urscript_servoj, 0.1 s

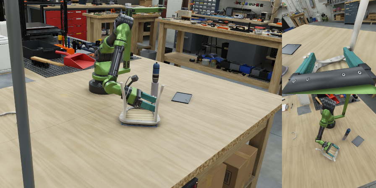R joints 14 44 -25 117 72 98 -4, 449 -76 79, 70 63 -35, 67 -74 0, 91. Camera 1208 -1032 596, -62 70 -36, 73 68 6
servoj([0.2444, 0.7708, -0.4387, 2.0485, 1.2630, 1.7052, -0.0749])
rq_move(8)

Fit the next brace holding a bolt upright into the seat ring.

servoj([0.2403, 0.7727, -0.4418, 2.0471, 1.2648, 1.6975, -0.0677])
rq_move(32)
